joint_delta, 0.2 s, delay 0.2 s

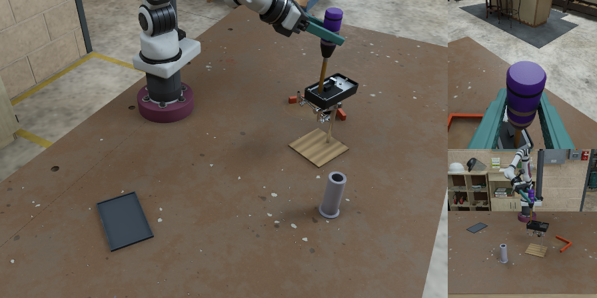R joints 23 9 112 59 64 54, 471 8 352, 68 57 -46, 64 -77 -1, 37. Camera 682 -855 767, -37 66 -66, 87 49 1

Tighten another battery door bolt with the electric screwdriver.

R502501503502502495490
